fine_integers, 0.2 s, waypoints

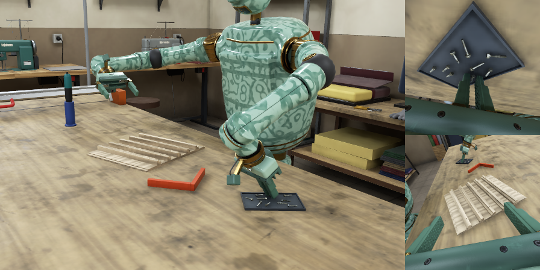R 534 -277 166, 0 92 -40, 100 0 0, 110. L 476 472 19, -54 1 -84, -3 -100 1, 11. Base. Camera 1206 1175 439, -57 -78 -26, -81 58 2
53358,-27737,16569,-15042,-15030,-9863,10990,47566,47207,1878,-30084,504,8902,1065,0,0,0

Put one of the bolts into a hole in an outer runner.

53354,-27738,16567,-15039,-15028,-9862,11000,47540,47203,1853,-30085,508,8895,1065,2,-14,0
